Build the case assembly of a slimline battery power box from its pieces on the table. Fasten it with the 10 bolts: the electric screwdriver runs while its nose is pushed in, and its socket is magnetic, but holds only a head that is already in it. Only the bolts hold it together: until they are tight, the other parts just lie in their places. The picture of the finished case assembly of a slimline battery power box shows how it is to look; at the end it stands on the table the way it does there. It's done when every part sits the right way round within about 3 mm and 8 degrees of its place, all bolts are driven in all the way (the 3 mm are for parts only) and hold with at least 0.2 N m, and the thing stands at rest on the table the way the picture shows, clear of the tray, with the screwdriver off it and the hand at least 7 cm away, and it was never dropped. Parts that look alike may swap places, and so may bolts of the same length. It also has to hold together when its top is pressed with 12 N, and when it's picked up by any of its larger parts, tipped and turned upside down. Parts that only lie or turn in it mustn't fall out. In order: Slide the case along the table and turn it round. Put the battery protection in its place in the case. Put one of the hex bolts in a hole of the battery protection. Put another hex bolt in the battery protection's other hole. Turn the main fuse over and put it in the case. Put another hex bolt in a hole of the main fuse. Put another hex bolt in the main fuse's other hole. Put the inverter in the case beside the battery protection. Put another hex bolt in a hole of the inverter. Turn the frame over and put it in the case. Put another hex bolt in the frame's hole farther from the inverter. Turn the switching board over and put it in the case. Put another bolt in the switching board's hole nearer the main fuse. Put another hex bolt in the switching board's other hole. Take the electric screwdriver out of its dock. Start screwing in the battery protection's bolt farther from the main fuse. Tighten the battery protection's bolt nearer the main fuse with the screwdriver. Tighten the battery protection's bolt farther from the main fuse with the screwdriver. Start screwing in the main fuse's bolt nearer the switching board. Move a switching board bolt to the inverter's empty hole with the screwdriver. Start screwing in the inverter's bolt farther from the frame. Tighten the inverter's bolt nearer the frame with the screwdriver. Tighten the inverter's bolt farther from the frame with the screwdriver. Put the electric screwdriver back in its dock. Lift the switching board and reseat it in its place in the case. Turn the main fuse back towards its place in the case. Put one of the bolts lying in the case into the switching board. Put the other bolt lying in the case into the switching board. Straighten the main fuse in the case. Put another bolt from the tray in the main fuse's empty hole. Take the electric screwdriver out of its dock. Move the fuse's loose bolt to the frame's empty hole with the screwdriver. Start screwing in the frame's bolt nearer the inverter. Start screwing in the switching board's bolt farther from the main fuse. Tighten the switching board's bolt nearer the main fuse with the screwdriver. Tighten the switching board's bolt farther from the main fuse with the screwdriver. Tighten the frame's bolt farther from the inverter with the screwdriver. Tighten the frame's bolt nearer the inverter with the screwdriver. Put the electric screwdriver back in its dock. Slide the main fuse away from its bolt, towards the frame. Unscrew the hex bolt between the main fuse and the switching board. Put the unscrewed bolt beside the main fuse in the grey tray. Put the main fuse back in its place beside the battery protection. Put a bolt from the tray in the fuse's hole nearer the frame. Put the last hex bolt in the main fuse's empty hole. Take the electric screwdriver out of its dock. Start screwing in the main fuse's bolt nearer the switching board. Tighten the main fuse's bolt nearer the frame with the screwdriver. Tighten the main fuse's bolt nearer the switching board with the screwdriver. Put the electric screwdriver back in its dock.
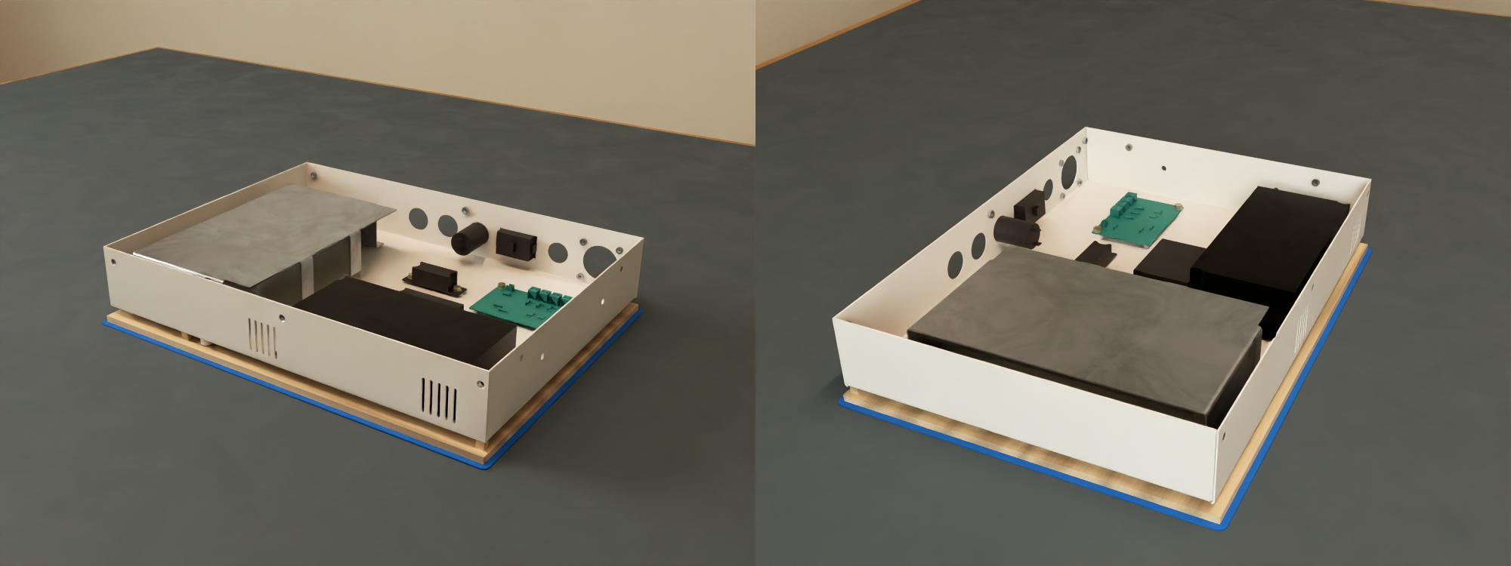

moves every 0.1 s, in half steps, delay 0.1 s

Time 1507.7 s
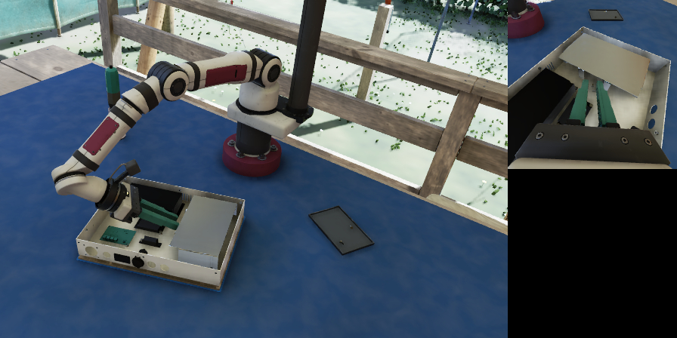C536 R475684447579557520525500403015

hold
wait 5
R500500500500500500503
hold
hold
R500500500500500500497
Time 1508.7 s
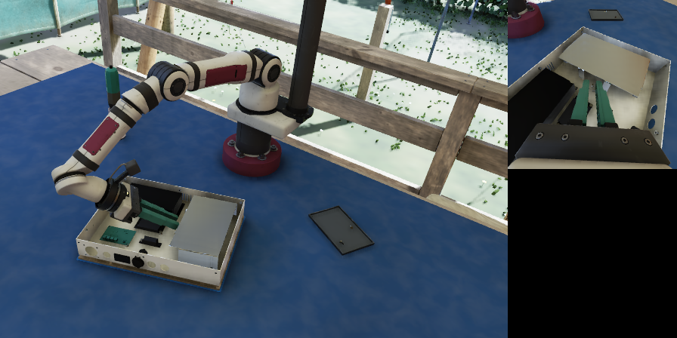C536 R475684447579557520525500403015

hold
hold
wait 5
R500500500500500500503
hold
R500500500500500500497
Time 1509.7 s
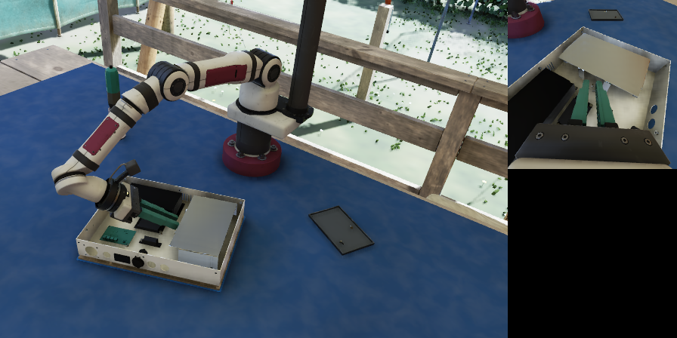C536 R475684447579557520525500403013

hold
hold
hold
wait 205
R500500500500500500504
R503502500500498503500
